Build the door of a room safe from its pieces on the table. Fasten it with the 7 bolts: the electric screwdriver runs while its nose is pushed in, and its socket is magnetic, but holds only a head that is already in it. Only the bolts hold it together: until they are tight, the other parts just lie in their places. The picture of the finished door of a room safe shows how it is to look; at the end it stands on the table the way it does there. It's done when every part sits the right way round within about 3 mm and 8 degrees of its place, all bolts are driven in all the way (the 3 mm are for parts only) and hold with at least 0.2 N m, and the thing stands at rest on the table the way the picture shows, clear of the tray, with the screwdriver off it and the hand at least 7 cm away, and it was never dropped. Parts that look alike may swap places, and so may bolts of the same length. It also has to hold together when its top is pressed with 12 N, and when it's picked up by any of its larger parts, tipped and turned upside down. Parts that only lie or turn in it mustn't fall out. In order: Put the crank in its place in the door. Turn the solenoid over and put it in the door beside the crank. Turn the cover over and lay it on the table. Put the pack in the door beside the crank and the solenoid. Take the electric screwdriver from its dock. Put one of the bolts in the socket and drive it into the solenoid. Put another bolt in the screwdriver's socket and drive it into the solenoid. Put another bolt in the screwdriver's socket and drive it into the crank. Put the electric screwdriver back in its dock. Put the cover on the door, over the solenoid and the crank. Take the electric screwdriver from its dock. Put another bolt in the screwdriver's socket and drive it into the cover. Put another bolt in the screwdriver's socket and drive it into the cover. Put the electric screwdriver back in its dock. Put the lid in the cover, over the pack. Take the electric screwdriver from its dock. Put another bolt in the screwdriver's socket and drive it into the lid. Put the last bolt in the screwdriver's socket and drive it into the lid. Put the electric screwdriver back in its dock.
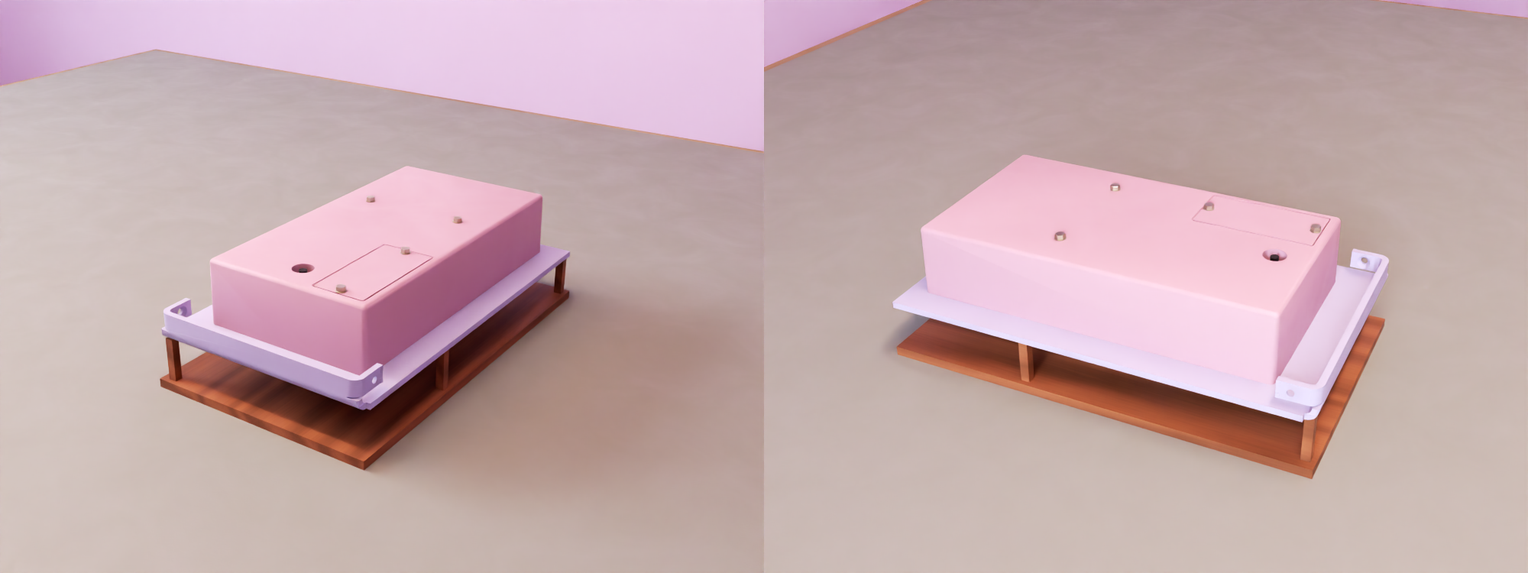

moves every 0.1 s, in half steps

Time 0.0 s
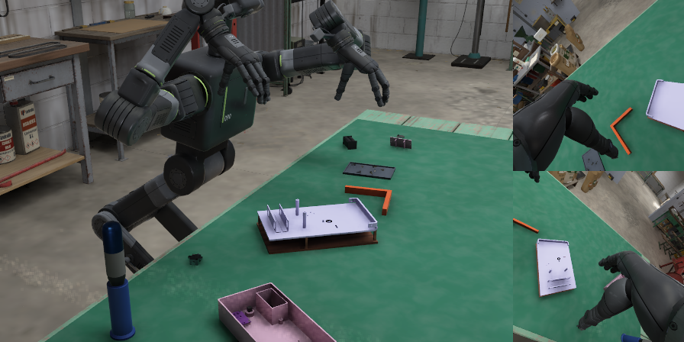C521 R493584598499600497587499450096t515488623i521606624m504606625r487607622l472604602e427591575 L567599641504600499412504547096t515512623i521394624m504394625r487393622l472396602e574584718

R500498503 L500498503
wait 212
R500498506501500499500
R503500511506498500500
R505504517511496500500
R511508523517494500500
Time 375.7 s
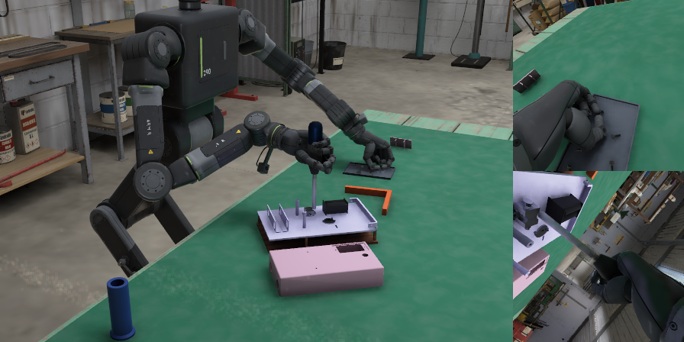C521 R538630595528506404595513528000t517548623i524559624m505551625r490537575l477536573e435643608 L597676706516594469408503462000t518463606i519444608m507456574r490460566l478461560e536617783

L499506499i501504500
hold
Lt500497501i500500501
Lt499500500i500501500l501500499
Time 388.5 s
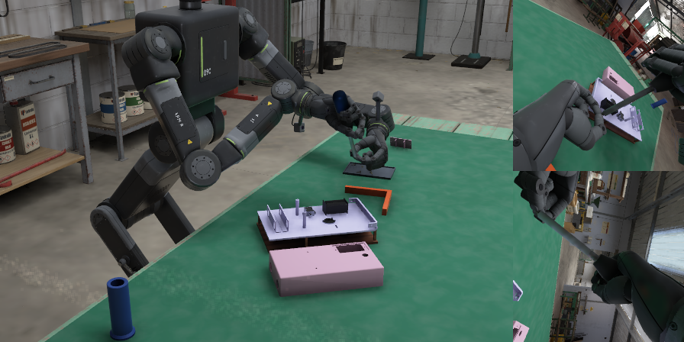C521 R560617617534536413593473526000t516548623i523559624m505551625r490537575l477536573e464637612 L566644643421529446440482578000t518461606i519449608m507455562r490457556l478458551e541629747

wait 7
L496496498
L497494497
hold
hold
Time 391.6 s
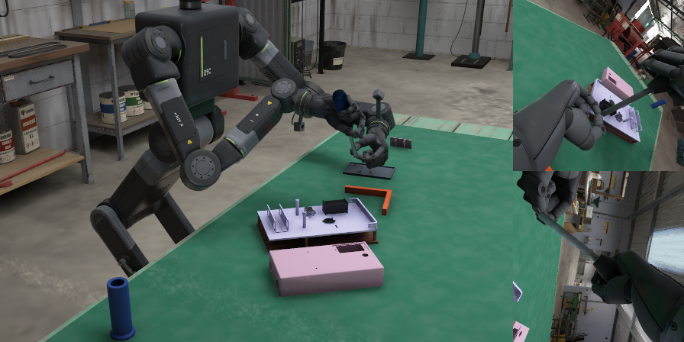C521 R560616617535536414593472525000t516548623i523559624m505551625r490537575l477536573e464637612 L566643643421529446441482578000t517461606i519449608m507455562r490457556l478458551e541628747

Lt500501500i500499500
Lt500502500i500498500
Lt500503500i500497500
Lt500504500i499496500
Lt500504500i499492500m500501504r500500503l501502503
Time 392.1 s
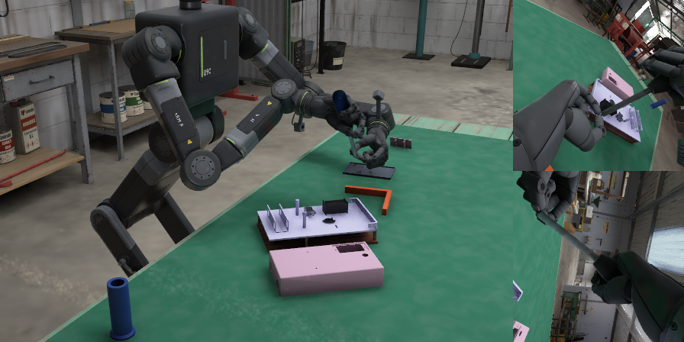C521 R560616617534536413593473525000t516548623i523559624m505551625r490537575l477536573e464637612 L566643643421529446440482578000t517464607i519446608m507455562r490457556l478458551e541628747

Lt501502500i499492500m500502507r500501504l500501503
Lt501501500i500496500m499501508r500502507l500501503
Lm499501507l501501506
Li500501500m499500505r500499504
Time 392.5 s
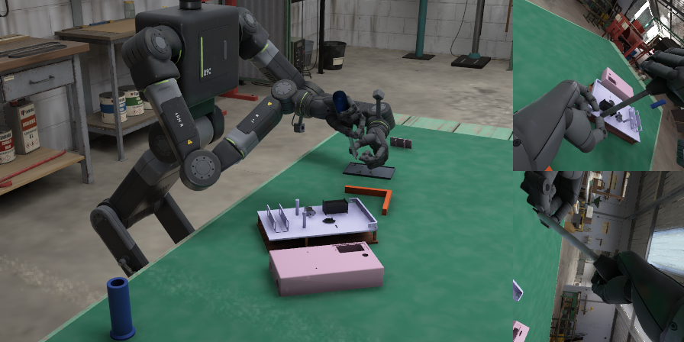C521 R560617617534536413593473525000t516548623i523559624m505551625r490537575l477536573e464637612 L566643643421529446440482578003t518466606i518439608m506457571r490459562l478460555e541628747

Lm500500502r500500502l501501504
Lm500499502r500500502
Ll500501501
Rt498504498 Lm500500501
Lr500501501
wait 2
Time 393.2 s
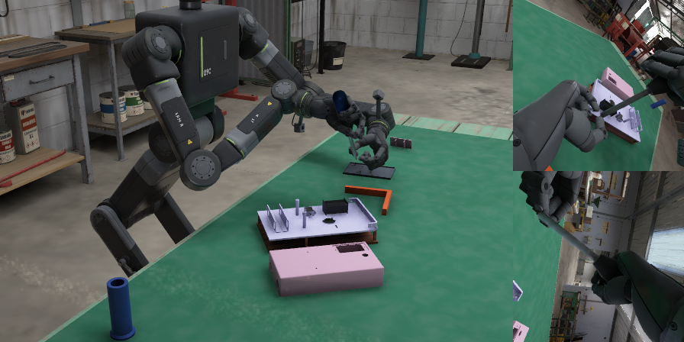C521 R560617617534536413593473525000t516548622i523559624m505551625r490537575l477536573e464637612 L566643643421529446440482578003t518466606i518440608m506457574r490460566l478461559e541628747

hold
hold
hold
hold
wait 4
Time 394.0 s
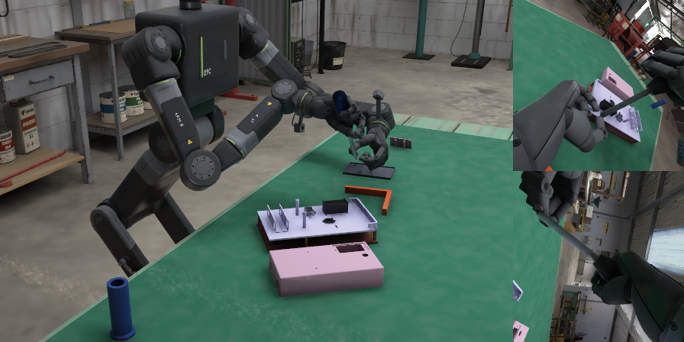C521 R560617617534536413593473525000t516548622i523559624m505551625r490537575l477536573e464637612 L566643643421529446440482578003t518466606i518440608m506457574r490460566l478461559e541628747

hold
hold
hold
hold
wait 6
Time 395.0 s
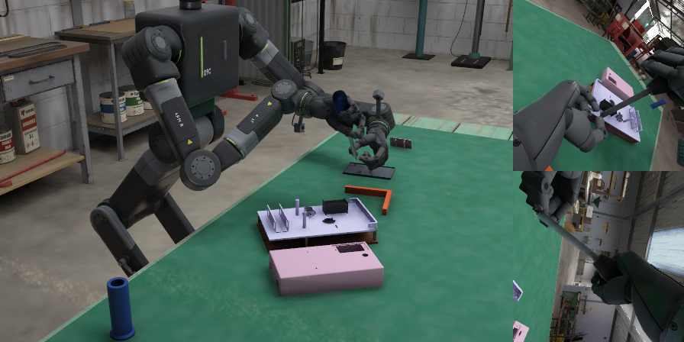C521 R560617617534536413593473525000t516548622i523559624m505551625r490537575l477536573e464637612 L566643643421529446440482578003t518466606i518440608m506457574r490460566l478461559e541628747

Ri500497499
hold
hold
Ri500498499
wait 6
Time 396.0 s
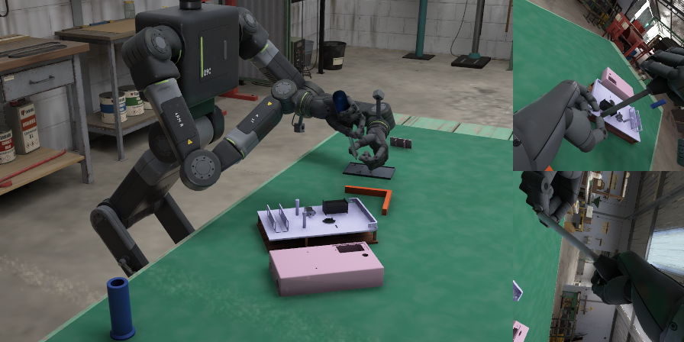C521 R560617617534536413593473525000t516548622i523558624m505551625r490537575l477536573e464637612 L566643643421529446440482578003t518466606i518440608m506457574r490460566l478461559e541628747

hold
R494490497 L504498504
R490480493 L514498512
R478468483494496500500 L526500530504496496500
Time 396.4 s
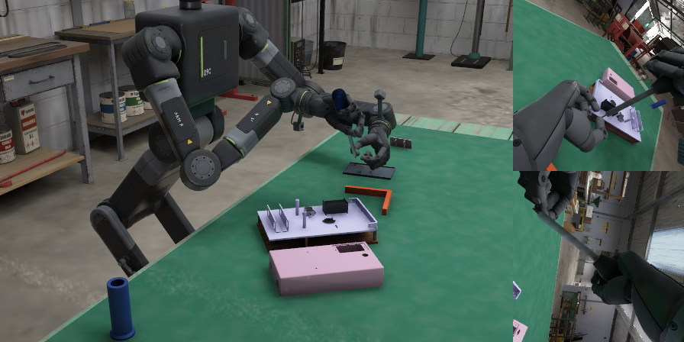C521 R559615616534535413593473526000t516548622i523558624m505551625r490537575l477536573e464637612 L568643644421529446440482578003t518466606i518440608m506457574r490460566l478461559e541628747

R464462471487490501500 L536502552510490493500
R446462455477484508500 L536506579517482486500
R431468442469484513500e433472407 L535510597524474482500
R419482433464490520500 L526510608530466477500
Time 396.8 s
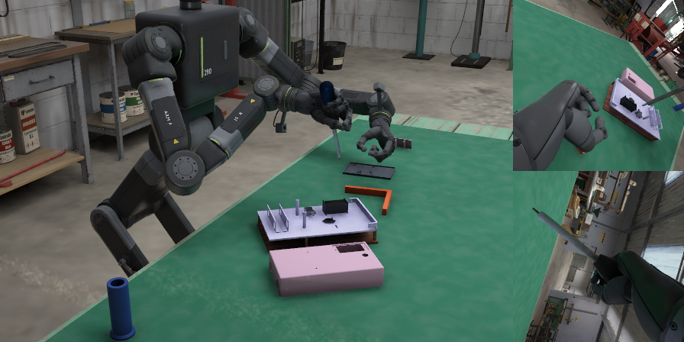C521 R551609609541524412591481537000t516548622i523558624m505551625r490537575l477536573e455634599 L575645657430541442431479569003t518466606i518440608m506457574r490460566l478461559e541625760

R417500430464500529500 L519508609534462475500
R425520436468510530500 L512510611537460473500
R436538445474518531500 L510516612539458471500
R456548462483518522500t499505498 L510520612539458471500
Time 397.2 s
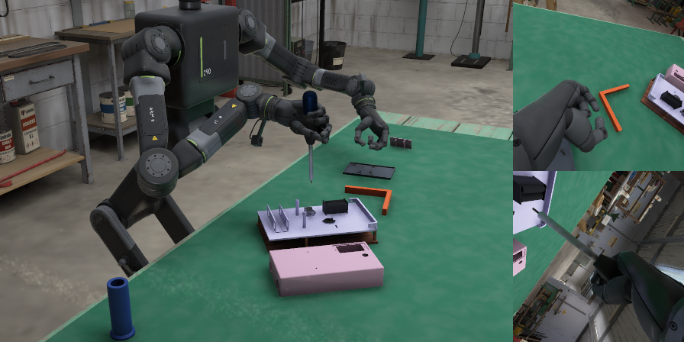C521 R534613595533510406594510533000t516548622i523558624m505551625r490537575l477536573e442628588 L580649683460570440410481538003t518466606i518440608m506457574r490460566l478461559e537614784

R475552480491514514500 L507522612539458471500
R492550491 L506522610537460473500
R499548496 L506524610536460474500
R500540497 L506530602533464477500
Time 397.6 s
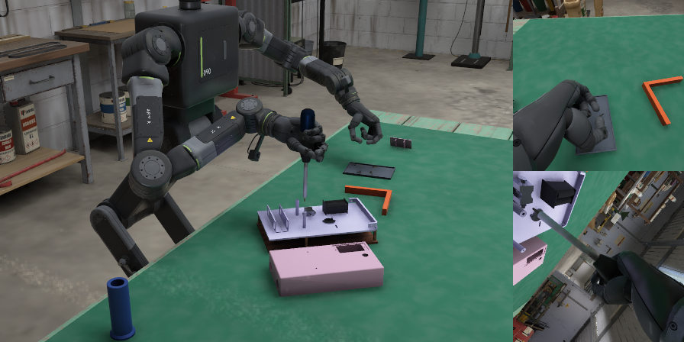C521 R532621593528508404595514529000t516548622i523558624m505551625r490537575l477536573e437630589 L582653702486586451401491512003t518466606i518440608m506457574r490460566l478461559e530603799

R499534499501500501500e490502501 L504542593530468479500
R500522500 L501552568523476484500
L502556540514484489500e479524501
L504550516509490495500
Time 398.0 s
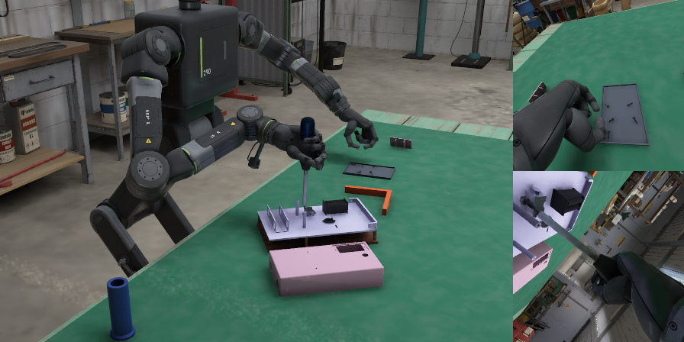C521 R532627593528508404595515529000t516548622i523558624m505551625r490537575l477536573e435631589 L583663717505593464400503494003t518466606i518440608m506457574r490460566l478461559e524603803

R500498497 L503542503
L499526499
hold
hold
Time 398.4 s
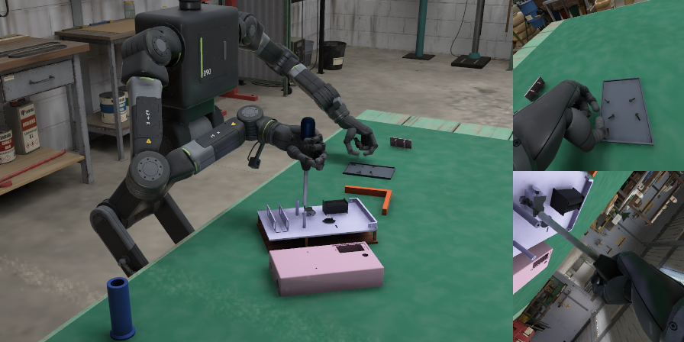C521 R533626593528508404595515529000t516548622i523558624m505551625r490537575l477536573e435631589 L583668718506594466400503493003t518466606i518440608m506457574r490460566l478461559e523607802

hold
hold
hold
hold
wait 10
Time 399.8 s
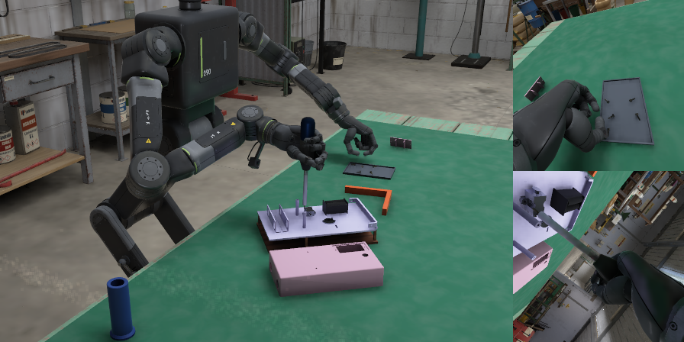C521 R533626593528508404595515529000t516548622i523558624m505551625r490537575l477536573e435631589 L583668718505594466400503492003t518466606i518440608m506457574r490460566l478461559e523607802

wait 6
Rt500505498
hold
hold
hold
hold
hold
R499502501
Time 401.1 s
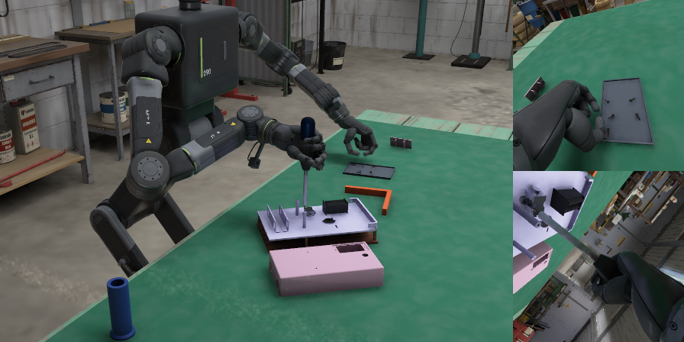C521 R533626593528508404595515529000t517548622i523558624m505551625r490537575l477536573e435631589 L583668718505594466400503492003t518466606i518440608m506457574r490460566l478461559e523607802

R497506503500500500500
R498512504
R499510501
R500510500501500499500
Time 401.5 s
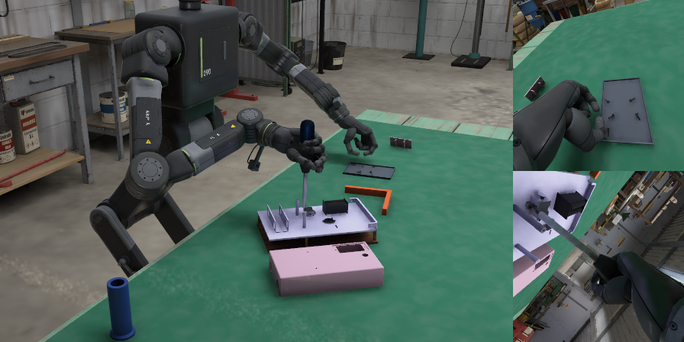C521 R532629593528507404595515529000t517548622i523558624m505551625r490537575l477536573e435632590 L583668718505594466400503492003t518466606i518440608m506457574r490460566l478461559e523607802

R499506499
R499506499
hold
hold
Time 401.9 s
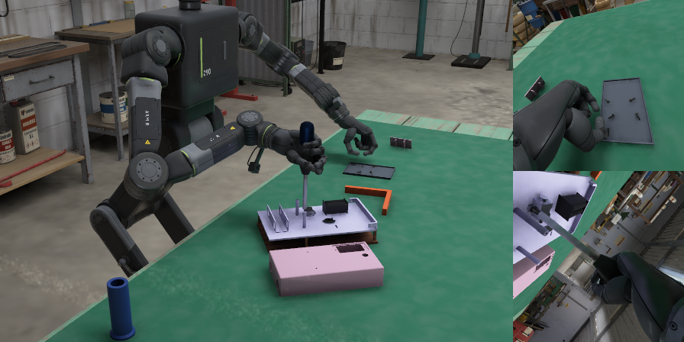C521 R532629593528507404595514529000t517548622i523558624m505551625r490537575l477536573e434632590 L583668718506594466400503492003t518466606i518440608m506457574r490460566l478461559e523607802

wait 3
R499500499
R497498497
R499498496
R502500493
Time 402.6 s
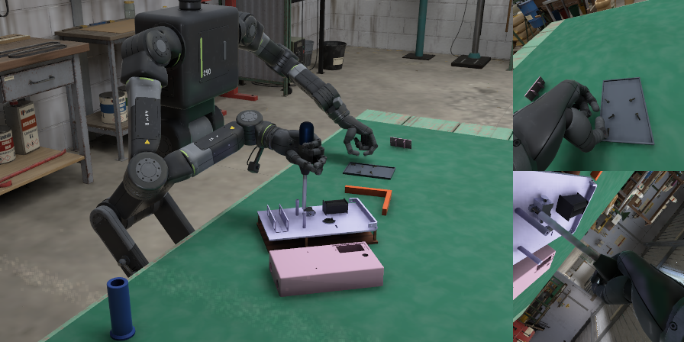C521 R532630593528507404595514529000t517548622i523558624m505551625r490537575l477536573e434632590 L583668718505594466400503492003t518466606i518440608m506457574r490460566l478461559e523607802

R504500493
hold
hold
R497496500
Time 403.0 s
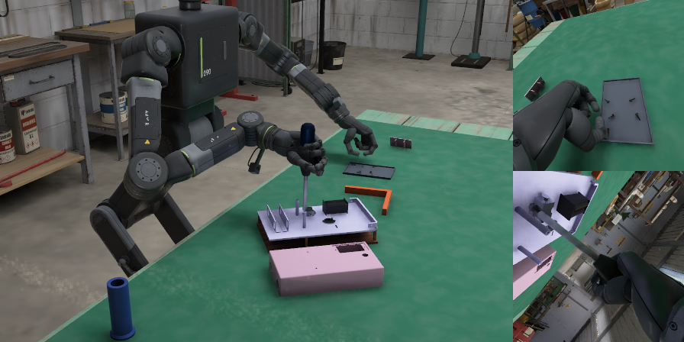C521 R533630593528507404595514529000t517548622i523558624m505551625r490537575l477536573e434632590 L583668718505594466400503492003t518466606i518440608m506457574r490460566l478461559e523607802

R494498503
R491500503
R491502503
R496502501
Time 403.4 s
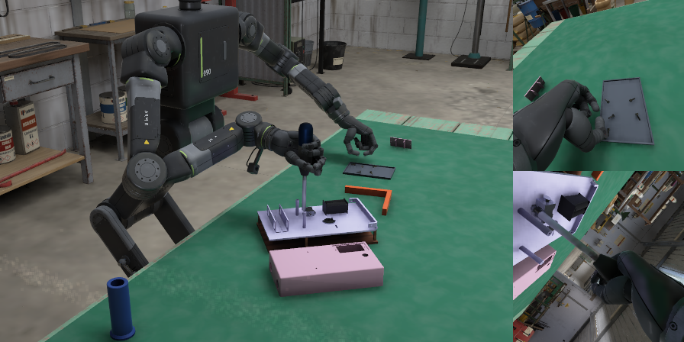C521 R531630593528507404595514529000t517548622i523558624m505551625r490537575l477536573e433632590 L583668718505594466400503492003t518466606i518440608m506457574r490460566l478461559e523607802

R500502500
R504502499
R504502496501500501500
R506502494
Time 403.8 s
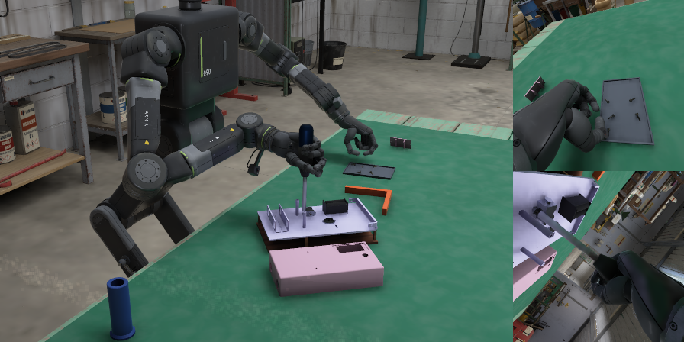C521 R532631593528507404595514529000t517548622i523558624m505551625r490537575l477536573e433632591 L583668718506594466400503492003t518466606i518440608m506457574r490460566l478461559e523607802

R506500494
R503502494
hold
R497502497
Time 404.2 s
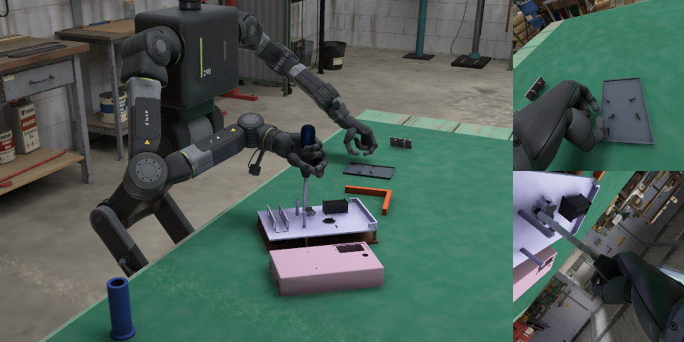C521 R533631593528507404595515529000t517548622i523558624m505551625r490537575l477536573e434632590 L583668718506594466400503492003t518466606i518440608m506457574r490460566l478461559e523607802

R494502500
R490500501
R491500503
hold
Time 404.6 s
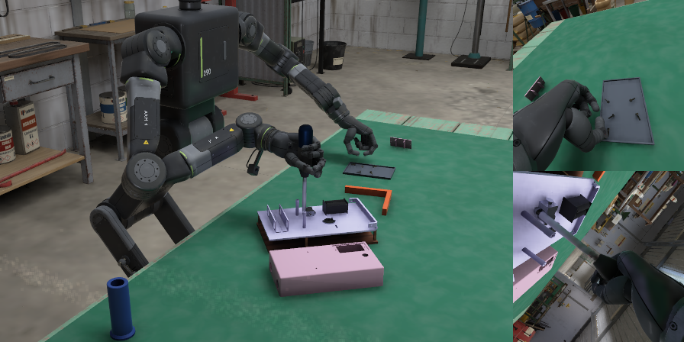C521 R531631593528507404595514529000t517548622i523559624m505551625r490537575l477536573e433632590 L583668718505594466400503492003t518466606i518440608m506457574r490460566l478461559e523607802

hold
R503500497
R507500496
R504500496
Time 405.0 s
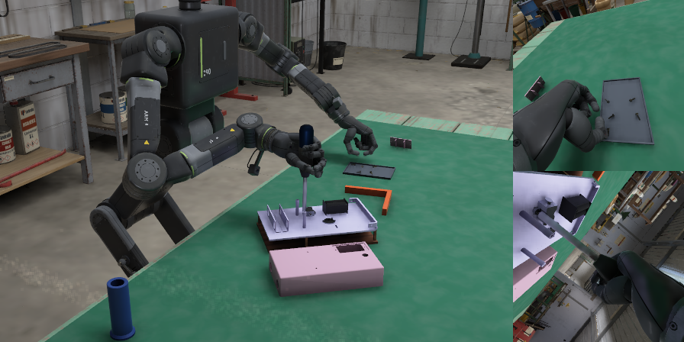C521 R532631593528507404595514529000t517548622i523558624m505551625r490537575l477536573e433632591 L583668718506594466400503492003t518466606i518440608m506457574r490460566l478461559e523607802

R500498497
hold
hold
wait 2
Re465570605
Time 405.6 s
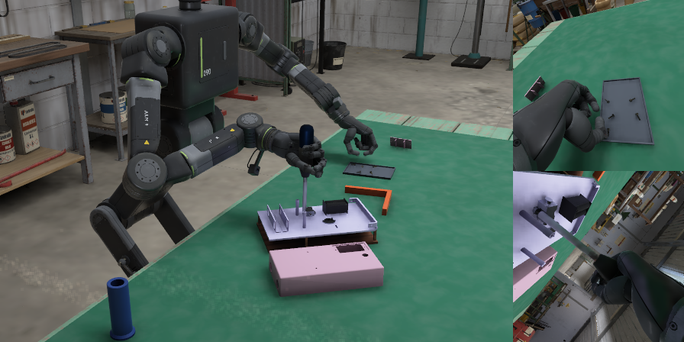C521 R532631593528507404595514529000t517548622i523558624m505551625r490537575l477536573e433632591 L583668718506594466400503492003t518466606i518440608m506457574r490460566l478461559e523607802

hold
R497502497
R506498497
R507500496
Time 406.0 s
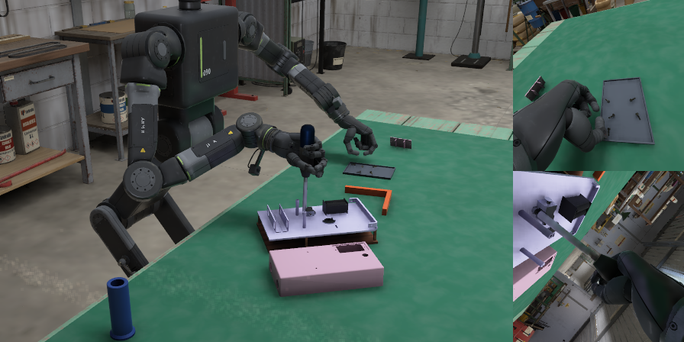C521 R533631593528507404595515529000t517548622i523558624m505551624r490537575l477536572e429641604 L583668718506594466400503492003t518466606i518440608m506457574r490460566l478461559e522607802

hold
R496500498
R490500498
R490500498
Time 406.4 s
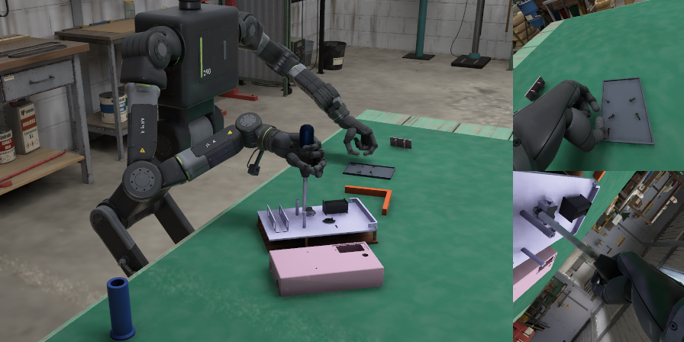C521 R532631593528507404595515529000t517548622i523558624m505551624r490537575l477536572e429641604 L583668718506594466400503492003t518466606i518440608m506457574r490460566l478461559e522607802

hold
R501500501 L500498497
R507502504
R507502504
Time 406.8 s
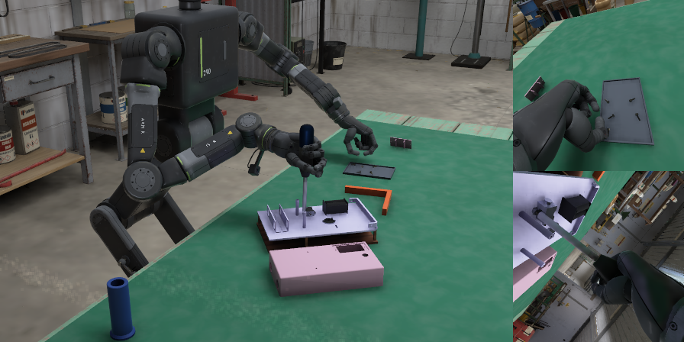C521 R532631593528507404595514529000t517548622i523558624m505551624r490537575l477536572e429641604 L583668717506594466400503492003t518466606i518440608m506457574r490460566l478461559e523607802

hold
R502500496
R499500490
R499498490
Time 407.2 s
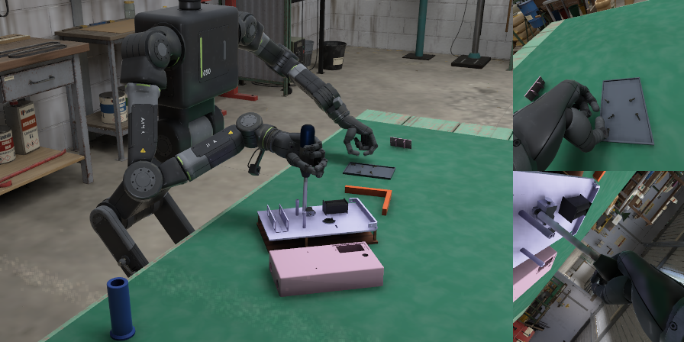C521 R532631593528507404595515529000t517548622i523558624m505551624r490537575l477536572e429641604 L583668718506594466400503492003t518466606i518440608m506457574r490460566l478461559e523607802

hold
R496498498
R493498504
hold
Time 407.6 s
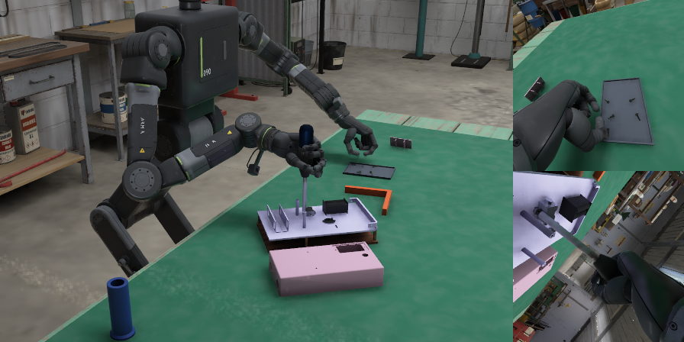C521 R532631593528507404595514529000t517548622i523558624m505551624r490537575l477536572e429641604 L583668717505594466400503492003t518466606i518440608m506457574r490460566l478461559e522607802

R497500503
R501500499
R503502497
R504502496
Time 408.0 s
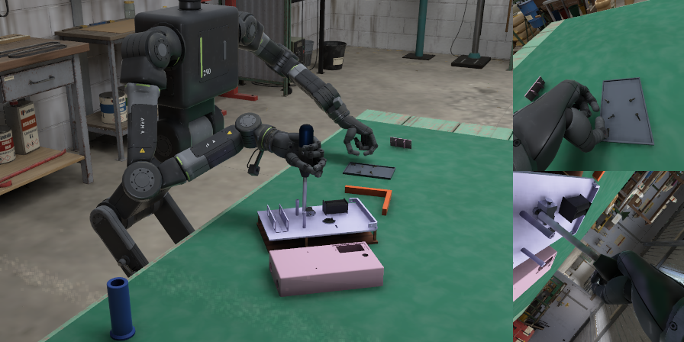C521 R532631593528507404595514529000t517548622i523558624m505551624r490537575l477536572e429641604 L583668718506594466400503492003t518466606i518440608m506457574r490460566l478461559e523607802

hold
hold
hold
hold
Re487530568
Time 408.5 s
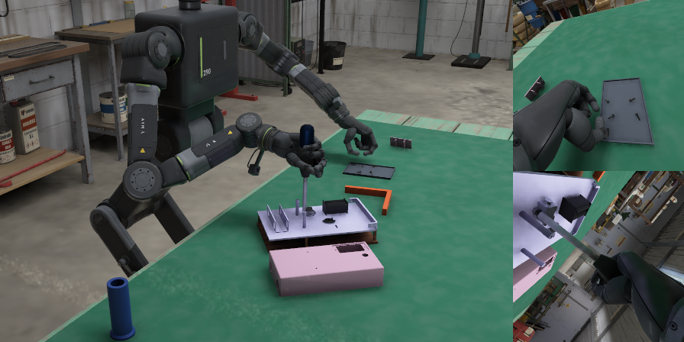C521 R532631593528507404595514529000t517548622i523558624m505551624r490537575l477536572e429641604 L583668718506594466400503492003t518466606i518440608m506457574r490460566l478461559e523607802

hold
R499504499
hold
R502504496
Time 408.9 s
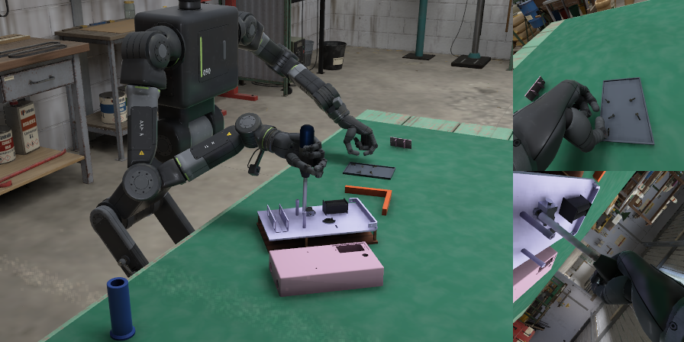C521 R532631593528507404595514529000t517548622i523558624m505551624r490537575l477536572e427645613 L583668718506594466400503492003t518466606i518440608m506457574r490460566l478461559e522607802

R502504496
hold
R500504497
R500504497
hold
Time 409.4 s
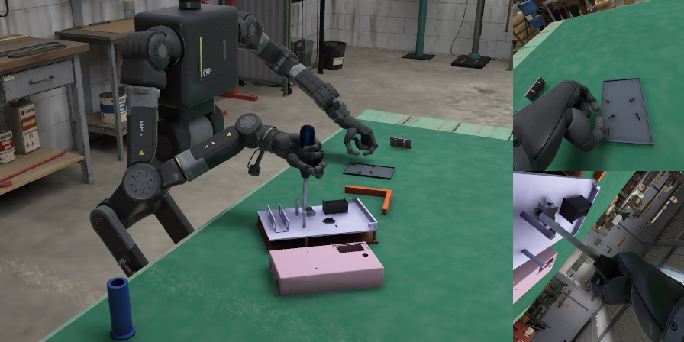C521 R532632593528508404595514529000t517548622i523558624m505551624r490537575l477536572e427645613 L583668718506594466400503492003t518466606i518440608m506457574r490460566l478461559e522607802

R500506497
hold
hold
hold
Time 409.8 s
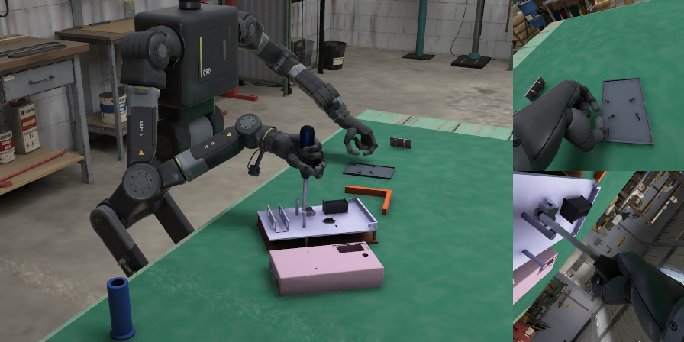C521 R532632593528508404595514529000t517548622i523558624m505551624r490537575l477536572e427645613 L583668718506594466400503492003t518466606i518440608m506457574r490460566l478461559e522607802

hold
hold
R500506497
hold
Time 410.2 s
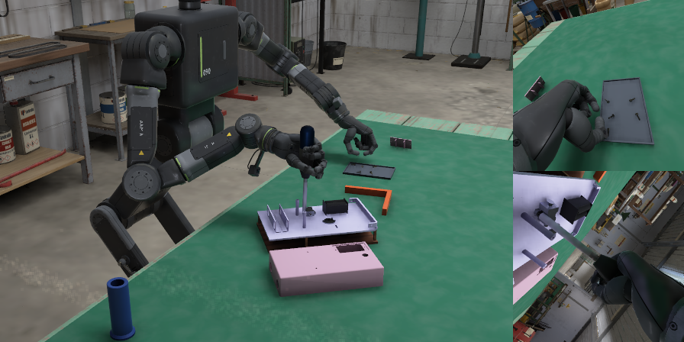C521 R532632593528508404595514529000t517548622i523558624m505551624r490537575l477536572e427645613 L583668718506594466400503492003t518466606i518440608m506457574r490460566l478461559e522607802

hold
hold
hold
R500506497
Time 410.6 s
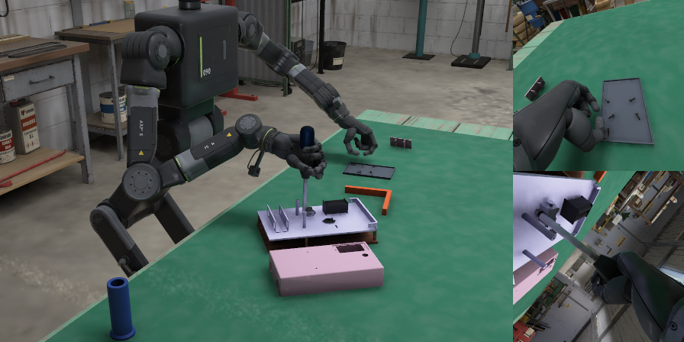C521 R532632593528508404595514529000t517548622i523558624m505551624r490537575l477536572e427645613 L583668718506594466400503492003t518466606i518440608m506457574r490460566l478461559e522607802

hold
hold
hold
hold
